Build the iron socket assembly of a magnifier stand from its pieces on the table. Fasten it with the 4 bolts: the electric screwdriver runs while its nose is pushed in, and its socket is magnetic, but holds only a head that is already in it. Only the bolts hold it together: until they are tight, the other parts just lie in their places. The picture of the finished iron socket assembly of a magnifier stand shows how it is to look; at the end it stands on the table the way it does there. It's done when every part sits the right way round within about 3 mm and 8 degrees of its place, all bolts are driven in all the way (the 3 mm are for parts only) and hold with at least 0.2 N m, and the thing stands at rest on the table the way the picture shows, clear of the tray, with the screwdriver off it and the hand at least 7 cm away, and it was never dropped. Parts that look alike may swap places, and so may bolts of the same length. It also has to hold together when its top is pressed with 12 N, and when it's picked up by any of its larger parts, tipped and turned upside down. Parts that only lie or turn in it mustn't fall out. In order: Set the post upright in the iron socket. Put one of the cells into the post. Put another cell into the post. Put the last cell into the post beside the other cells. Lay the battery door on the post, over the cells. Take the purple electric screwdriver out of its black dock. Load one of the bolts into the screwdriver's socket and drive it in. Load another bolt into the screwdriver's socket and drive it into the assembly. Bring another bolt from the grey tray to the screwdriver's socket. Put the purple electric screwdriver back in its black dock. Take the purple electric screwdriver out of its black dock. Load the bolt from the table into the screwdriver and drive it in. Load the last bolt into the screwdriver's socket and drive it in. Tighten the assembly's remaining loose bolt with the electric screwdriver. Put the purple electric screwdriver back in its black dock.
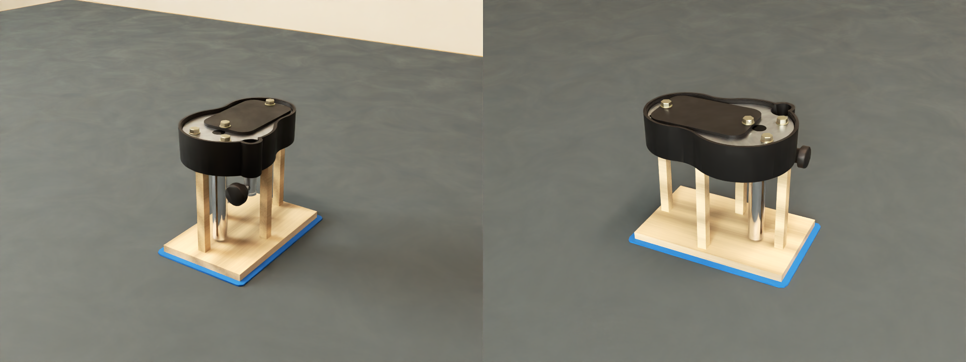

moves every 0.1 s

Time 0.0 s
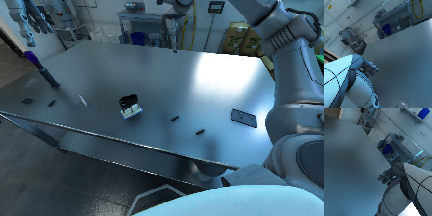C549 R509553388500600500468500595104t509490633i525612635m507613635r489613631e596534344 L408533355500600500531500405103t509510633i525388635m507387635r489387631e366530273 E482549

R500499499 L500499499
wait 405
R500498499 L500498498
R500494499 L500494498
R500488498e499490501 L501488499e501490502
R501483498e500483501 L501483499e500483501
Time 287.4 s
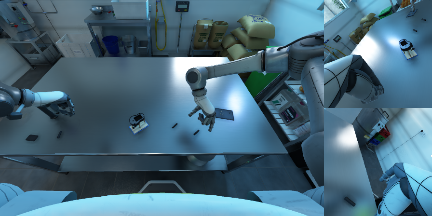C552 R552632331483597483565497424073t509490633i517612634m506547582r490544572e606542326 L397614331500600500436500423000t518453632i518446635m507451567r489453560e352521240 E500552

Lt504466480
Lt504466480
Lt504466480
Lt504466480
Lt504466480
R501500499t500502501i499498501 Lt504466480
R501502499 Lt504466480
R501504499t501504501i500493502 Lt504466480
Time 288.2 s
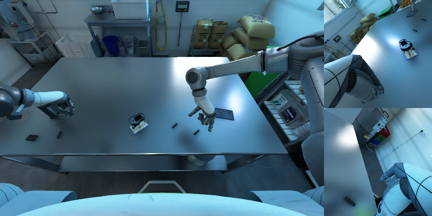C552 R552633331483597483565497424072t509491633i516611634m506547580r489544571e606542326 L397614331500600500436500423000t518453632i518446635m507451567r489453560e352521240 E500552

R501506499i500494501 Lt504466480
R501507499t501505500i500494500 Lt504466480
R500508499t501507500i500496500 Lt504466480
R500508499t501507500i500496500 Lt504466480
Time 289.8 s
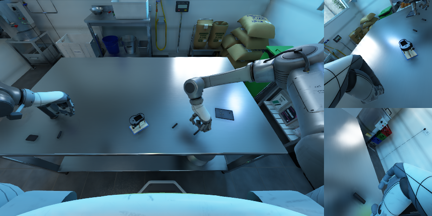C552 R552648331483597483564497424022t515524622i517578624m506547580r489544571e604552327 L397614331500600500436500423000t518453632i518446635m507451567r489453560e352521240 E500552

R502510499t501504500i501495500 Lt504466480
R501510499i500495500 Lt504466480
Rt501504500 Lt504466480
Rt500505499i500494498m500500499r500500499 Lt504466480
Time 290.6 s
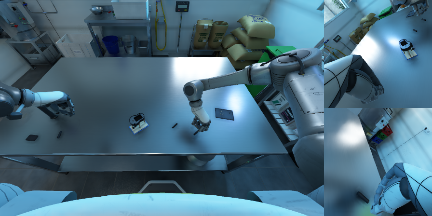C552 R552651331483597483565497424000t519542618i520558618m507547577r489544569e603555328 L397614331500600500436500423000t518453632i518446635m507451567r489453560e352521240 E500552

Rm500500502 Lt504466480
Rm500500501 Lt504466480
Lt504466480
Lt504466480
Lt504466480
Lt504466480
Lt504466480
Lt504466480
Lt504466480
Lt504466480
Lt504466480
Lt504466480
Lt504466480
Lt504466480
Lt504466480
Lt504466480
Lt504466480
Lt504466480
Lt504466480
Lt504466480
Lt504466480
Lt504466480
Lt504466480
Lt504466480
Lt504466480
Lt504466480
Lt504466480
Lt504466480
Lt504466480
Lt504466480
Lt504466480
Lt504466480
Lt504466480
Lt504466480
Lt504466480
Lt504466480
Lt504466480
Lt504466480
Lt504466480
Lt504466480
Lt504466480
Lt504466480
Lt504466480
Lt504466480
Lt504466480
Lt504466480
Lt504466480
Lt504466480
Lt504466480
Lt504466480
Lt504466480
Lt504466480
R501500499501500499500 Lt504466480
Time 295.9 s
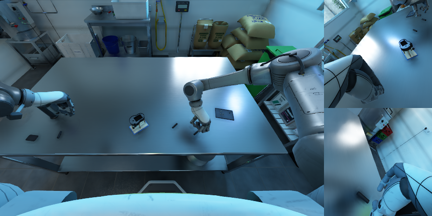C552 R552651331483597483565497424012t516530622i518571624m507547580r489544571e603555328 L397614331500600500436500423000t518453632i518446635m507451567r489453560e352521240 E500552

R502502499503500497500 Lt504466480
R503505499505500494500 Lt504466480
R504509500508499490500 Lt504466480
R504511501511499487500 Lt504466480
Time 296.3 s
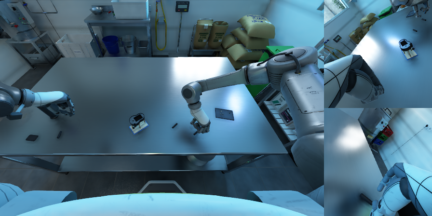C552 R553654332492599490565497424012t516530622i518571624m507547580r489544571e600554329 L397614331500600500436500423000t518453632i518446635m507451567r489453560e352521240 E500552

R503512500512499487500 Lt504466480
R504513500511499487500 Lt504466480
R505513500510499488500 Lt504466480
R503512501508500491500e479504506 Lt504466480
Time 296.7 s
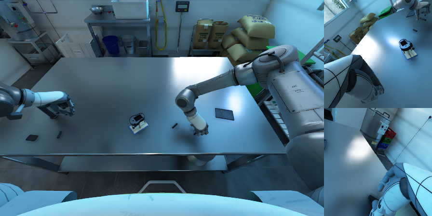C552 R556660333511599507565498424012t516530622i518571624m507547580r489544571e591555332 L397614331500600500436500423000t518453632i518446635m507451567r489453560e353521240 E500552

R502511500504500495500 Lt504466480
R502510499502500497500 Lt504466480
R502508499501500499500 Lt504466480
R501504499 Lt504466480
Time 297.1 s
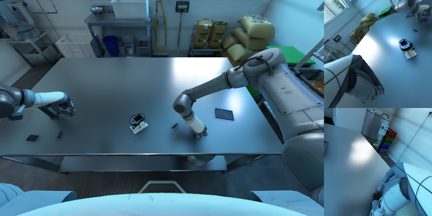C552 R557665333517598511565497424012t516530622i518571624m507547580r489544571e587558333 L397615331500600500436500423000t518453632i518446635m507451567r489453560e353521241 E500552

R500502498 Lt504466480
Lt504466480
Lt504466480
R501500499t500500501 Lt504466480
Lt504466480
Rt500502500i500497500 Lt504466480
Lt504466480
Rt500505499i501495498m500500498r500500498 Lt504466480
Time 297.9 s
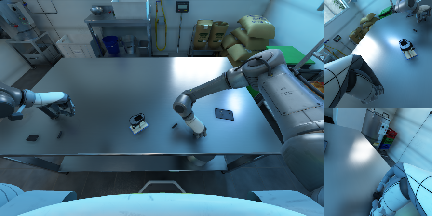C552 R556665333517598511565497424011t517531622i518570624m507547580r489544571e587559333 L397615331500600500436500423000t518453632i518446635m507451567r489453560e353521241 E500552

Rt500507498i501493497m500500496r500500497 Lt504466480
Rt500507499r500500497 Lt504466480
Rt500505499i501495499m500500497r500500497 Lt504466480
Rt500504500m500500497r500500497 Lt504466480
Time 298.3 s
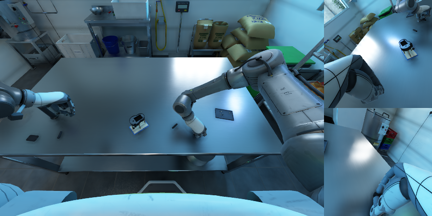C552 R556666333517598511565497424000t518539621i519563621m507547576r489544568e587559333 L397615331500600500436500423000t518453632i518446635m507451567r489453560e353521241 E500552

Rt500503500i501496500m500500497r500500497 Lt504466480
Rt500503500m500500497r500500497 Lt504466480
Rt500504499i500496499m500500497r500501497 Lt504466480
Rt500504499i500496499m500500497r500501497 Lt504466480
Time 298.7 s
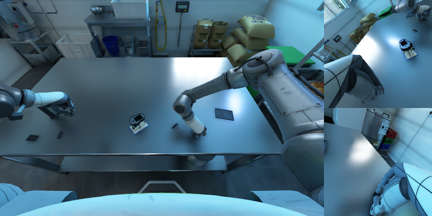C552 R556665333517598511565497424000t518540621i520561622m507547572r489544564e587559333 L397615331500600500436500423000t518453632i518446635m507451567r489453560e353521241 E500552

Rt500505499m500500497 Lt504466480
Rt500504499i501496499m500501498r500501498 Lt504466480
Rt500505499i501495499m500501498 Lt504466480
Rm500502499r500501499 Lt504466480
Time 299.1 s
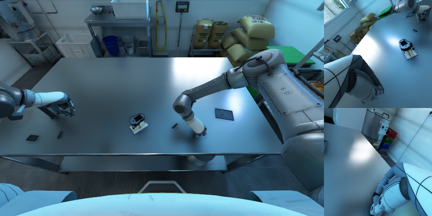C552 R556665333517598511565497424000t518541621i520561622m507548568r489545561e587559333 L397615331500600500436500423000t518453632i518446635m507451567r489453560e353521241 E500552

Rt500505498r500501499 Lt504466480
Lt504466480
Rt500505498 Lt504466480
Rt500505499i501494498 Lt504466480
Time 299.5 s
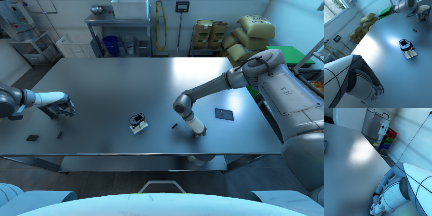C552 R556665333517598511565497424000t518541621i520560623m507549568r489546560e587559333 L397615331500600500436500423000t518453632i518446635m507451567r489453560e353521241 E500552

Rt500505499 Lt504466480
Rt500505498 Lt504466480
Rt500506498 Lt504466480
Rt500506498 Lt504466480
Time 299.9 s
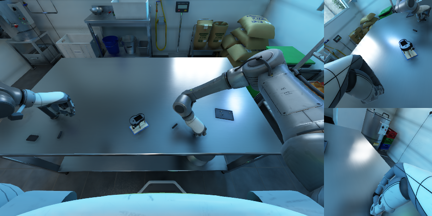C552 R556665333517598511565497424000t518540622i520560623m507549568r489546560e587559333 L397615331500600500436500423000t518453632i518446635m507451567r489453560e353521241 E500552

Rt500505498 Lt504466480
R501499500t500505498 Lt504466480
R501496500t500505498 Lt504466480
R499492500500498500500t501506498 Lt504466480
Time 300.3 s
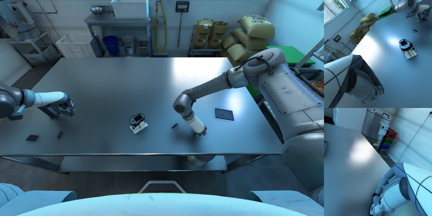C552 R556664333517598511565497424000t518540622i520560623m507549568r489546560e587558333 L397615331500600500436500423000t518453632i518446635m507451567r489453560e353521241 E500552

R495489499499495501500t501507498 Lt504466480
R491489500497491501500t501507498 Lt504466480
R487491501496487501500t501507498i501494497 Lt504466480
R485492501496484502500t501507498 Lt504466480
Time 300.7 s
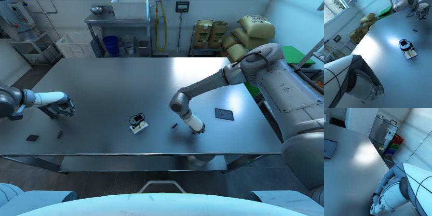C552 R552660334513599509577495436000t518541622i520560623m507549568r489546560e584555334 L397615331500600500436500423000t518453632i518446635m507451567r489453560e353521241 E500552

R484493501496482503500t501507498 Lt504466480
R483493501496482503500 Lt504466480
R483493501496482502500 Lt504466480
R483493500496482502500 Lt504466480
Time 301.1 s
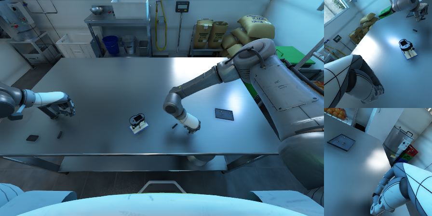C552 R545658334508600506590495456000t518541622i520560623m507549568r489546560e577552336 L397615331500600500436500423000t518453632i518446635m507451567r489453560e353521241 E500552

R483493501496482503500 Lt504466480
R483493501497482504500 Lt504466480
R484492502497482504500 Lt504466480
R483491502497482504500 Lt504466480
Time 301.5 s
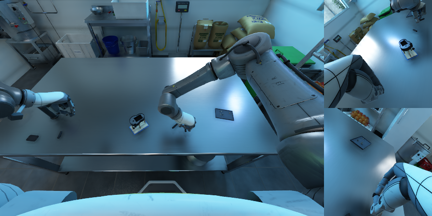C552 R536654335501600501599499486000t518541622i520560623m507549568r489546560e571549337 L397615331500600500436500423000t518453632i518446635m507451567r489453560e353521241 E500552

R482492501497481504500 Lt504466480
R483492501498482504500 Lt504466480
R483493501499482504500 Lt504466480
R483493501498482505500 Lt504466480
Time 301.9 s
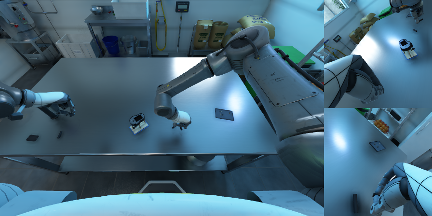C552 R527651336496600497599505514000t518541622i520560623m507549568r489546560e567545337 L398615331500600500436500423000t518453632i518446635m507451567r489453560e353521241 E500552

R483492501498482505500 Lt504466480
R483492501499482505500 Lt504466480
R483492501500482505500 Lt504466480
R483492501499482506500 Lt504466480
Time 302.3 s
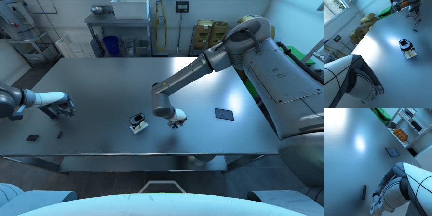C552 R519648336490599493591512540000t518541622i520560623m507549568r489546560e565541337 L398615331500600500436500423000t518453632i518446635m507451567r489453560e353521241 E500552

R483492501499482506500 Lt504466480
R483492501500482506500 Lt504466480
R483492501501482506500 Lt504466480
R484492501500482506500 Lt504466480
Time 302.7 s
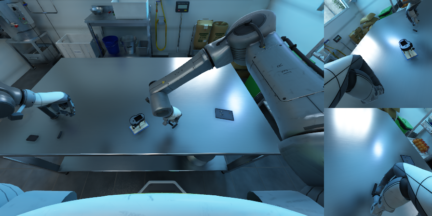C552 R511645337484598489575520563000t518541622i520560623m507549568r489546560e564537337 L398615331500600500436500423000t518453632i518446635m507451567r489453560e353521241 E500552

R484492501500482507500e501490499 Lt504466480
R483492501501482507500 Lt504466480e500502502
R483492501501483507500 Lt504466480
R483492502501483507500 Lt504466480
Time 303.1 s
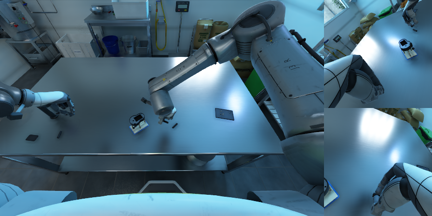C552 R503641338478596484553525581000t518541622i520560623m507549568r489546560e565532336 L397614331500600500436500423000t518453632i518446635m507451567r489453560e353521241 E500552

R484492502502483508500 Lt504466480
R484494501502483508500 Lt504466480
R484493501502483508500 Lt504466480
R483492501503483508500 Lt504466480
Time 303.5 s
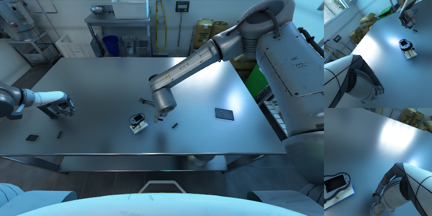C552 R495638339473594480527527592000t518541622i520560623m507549568r489546560e568530336 L398615331500600500436500423000t518453632i518446635m507451567r489453560e353521241 E500552

R483492500503483508500 Lt504466480
R482493501503483508500 Lt504466480
R483494502503483509500 Lt504466480
R484495502503483509500e506501500 Lt504466480
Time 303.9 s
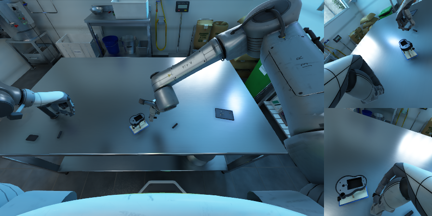C552 R487636339467592476499525597000t518541622i520560623m507549568r489546560e571530336 L398615331500600500436500423000t518453632i518446635m507451567r489453560e353521241 E500552

R484495501504484509500 Lt504466480
R483497500504484509500 Lt504466480
R484499500504484509500 Lt504466480
R484501500504484509500 Lt504466480
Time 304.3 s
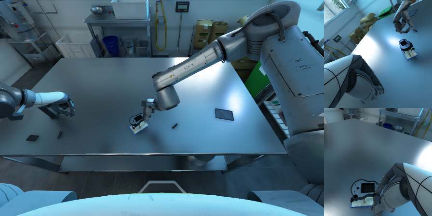C552 R479635340463589473472517595000t518541622i520560623m507549568r489546560e572532336 L398615331500600500436500423000t518453632i518446635m507451567r489453560e353521241 E500552

R484504501504484510500 Lt504466480
R484506501504484510500 Lt504466480
R484506502505485510500 Lt504466480
R486505501504487509500 Lt504466480
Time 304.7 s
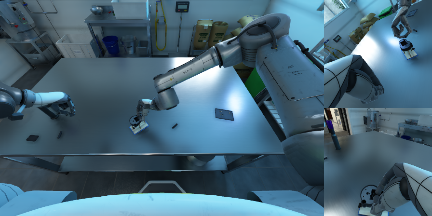C552 R471638340458585469449506586000t518541622i520560623m507549568r489546560e573538336 L398615331500600500436500423000t518453632i518446635m507451567r489453560e353521241 E500552

R489505500503490508500 Lt504466480
R494503500502494505500 Lt504466480
R498501500501497502500 Lt504466480
Lt504466480
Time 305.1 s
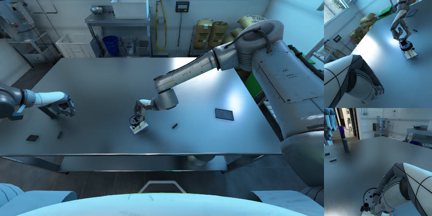C552 R469639341456584467441501581000t518541622i520560623m507549568r489546560e572541337 L398615331500600500436500423000t518453632i518446635m507451567r489453560e353521241 E500552

Lt504466480
Lt504466480
Lt504466480
Lt504466480
Lt504466480
Rt502506498 Lt504466480
Rt502506498 Lt504466480
Rt502506498 Lt504466480
Rt502506498 Lt504466480
Rt502506498 Lt504466480
Rt502506498 Lt504466480
Rt502506498 Lt504466480
Rt502506498 Lt504466480
Rt502506498 Lt504466480
Rt502506498 Lt504466480
Rt502506498 Lt504466480
Rt502506498 Lt504466480
Rt502506498 Lt504466480
Rt502506498 Lt504466480
Rt502506498 Lt504466480
Rt502506498 Lt504466480
Rt502506498 Lt504466480
Rt502506498 Lt504466480
Rt502506498 Lt504466480
Rt502506498 Lt504466480
Rt502506498 Lt504466480
Rt502506498 Lt504466480
Rt502506498 Lt504466480
Rt503506498 Lt504466480
Rt503506498 Lt504466480
Rt503506498 Lt504466480
Rt503506498 Lt504466480
Rt503506498 Lt504466480
Rt503506498 Lt504466480
Rt503506498 Lt504466480
Rt503506498 Lt504466480
Rt503506498 Lt504466480
Rt503506498 Lt504466480
Rt503506498 Lt504466480
Rt503506498 Lt504466480
Rt503506498 Lt504466480
Rt503506498 Lt504466480
Rt503506498 Lt504466480
Rt503506498 Lt504466480
Rt503506498 Lt504466480
Rt503506498 Lt504466480
Rt503506498 Lt504466480
Rt503506498 Lt504466480
Rt503506498 Lt504466480
Rt503506498 Lt504466480
Rt503506498 Lt504466480
Rt503506498 Lt504466480
Rt503506498 Lt504466480
Rt503506498 Lt504466480
Rt503506498 Lt504466480
Rt503506498 Lt504466480
Rt503506498 Lt504466480
Rt503506498 Lt504466480
Rt503506498 Lt504466480
Rt503506498 Lt504466480
Rt503506498 Lt504466480
Rt503506498 Lt504466480
Rt503506498 Lt504466480
Rt503506498 Lt504466480
Rt503506498 Lt504466480
Rt503506498 Lt504466480
Rt503506498 Lt504466480
Rt503506498 Lt504466480
Rt503506498 Lt504466480
Rt503506498 Lt504466480
Rt503506498 Lt504466480
Rt503506498 Lt504466480
Rt503506498 Lt504466480
Rt503506498 Lt504466480
Rt503506498 Lt504466480
Rt503506498 Lt504466480
Rt503506498 Lt504466480
Rt503506498 Lt504466480
Rt503506498 Lt504466480
Rt503506498 Lt504466480
Rt503506498 Lt504466480
Rt503506498 Lt504466480
Rt503506498 Lt504466480
Rt503506498 Lt504466480
Rt503506498 Lt504466480
Rt503506498 Lt504466480
Rt503506498 Lt504466480
Rt503506498 Lt504466480
Rt503506498 Lt504466480
R500502498500501500500t503506498 Lt504466480
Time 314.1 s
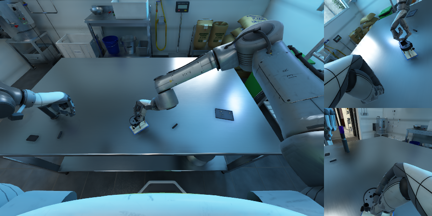C552 R469639341456584467442501581000t518541622i520560623m507549568r489546560e572542337 L398615331500600500436500423000t518453632i518446635m507451567r489453560e353521241 E500552

R499505498t503506498 Lt504466480
R499507499500502500500t503506498 Lt504466480
R500508500t503506498 Lt504466480
R501508499501501500500t503506498 Lt504466480
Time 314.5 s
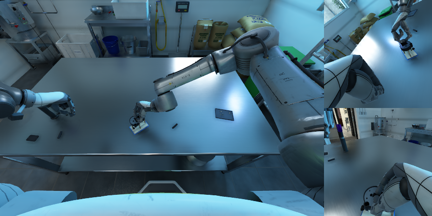C552 R468642340455583468443501582000t518541622i520560623m507549568r489546560e572546337 L398615331500600500436500423000t518453632i518446635m507451567r489453560e353521241 E500552

R502506500501501500500t503506498 Lt504466480
R503504500t503506498 Lt504466480
R503502500t503506498 Lt504466480
R502501500t503506498 Lt504466480
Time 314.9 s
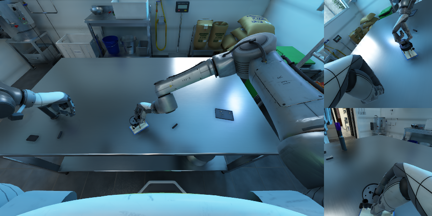C552 R469644341455584469444501583000t518541622i520560623m507549568r489546560e573549337 L398615331500600500436500423000t518453632i518446635m507451567r489453560e353521241 E500552

R502501500t503506498 Lt504466480
Rt503506498 Lt504466480
Rt502505498i500495497 Lt504466480
Rt501501499i500498499 Lt504466480
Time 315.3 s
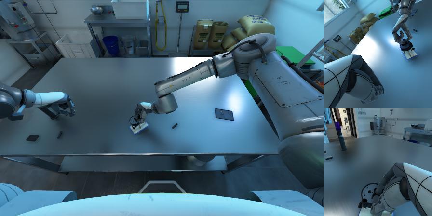C552 R469645341455584469444501583000t518541622i520560623m507549568r489546560e573549337 L398615331500600500436500423000t518453632i518446635m507451567r489453560e353521241 E500552

Rt500499500i500501500 Lt504466480
Lt504466480
Lt504466480
Rt500499500 Lt504466480
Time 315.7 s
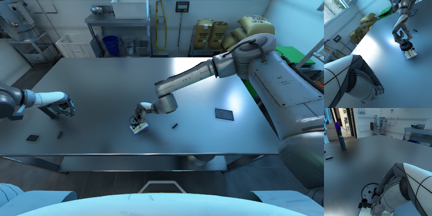C552 R469645341455584469444501583000t518541622i520561623m507549568r489546560e574549337 L398615331500600500436500423000t518453632i518446635m507451567r489453560e353521241 E500552

Rt499496500i500502500 Lt504466480
Rt499495500i500504500 Lt504466480
Rt499494501i500503500 Lt504466480
Rt499494501i500501500 Lt504466480
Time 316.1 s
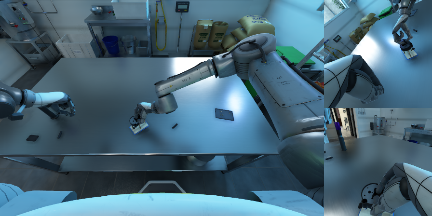C552 R469645341455584469444501583001t518540621i520564623m507549568r489546560e574549336 L398615331500600500436500423000t518453632i518446635m507451567r489453560e353521241 E500552

R502498498t499494501 Lt504466480
R501496498t499493501 Lt504466480
R501494497t499493502 Lt504466480
R500493497502500498500t500497501m500499502r500499502 Lt504466480
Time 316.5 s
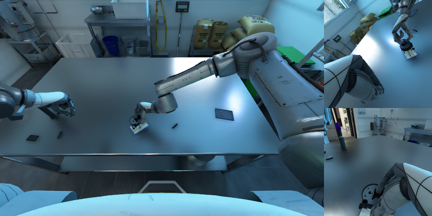C552 R469644341455584469444501583006t517534622i520564623m507549568r489546560e574548337 L398615331500600500436500423000t518453632i518446635m507451567r489453560e353521241 E500552

R498493497504499496500t500501500i499499501m500498512r500497511 Lt504466480
R497494496506498493500i499500500 Lt504466480
R496495496508498490500t501505499i500497499m500500507r500499507 Lt504466480
R496496496509498488500t501508498i501494497m500501498r500501498e468476500 Lt504466480
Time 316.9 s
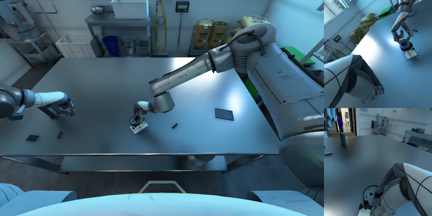C552 R468642340464590476442499582004t517535622i519563623m507547579r489543570e567542337 L397615331500600500436500423000t518453632i518446635m507451567r489453560e353521241 E500552

R496496496510498487500t501506498i501495498m500500496r500500497 Lt504466480
R497496495511498487500t500506498i500495498r500500497 Lt504466480
R498496496511498487500t500502500i500498500m500500497r500500497 Lt504466480
R498497497509499490500t500503500i501497500m500500497 Lt504466480
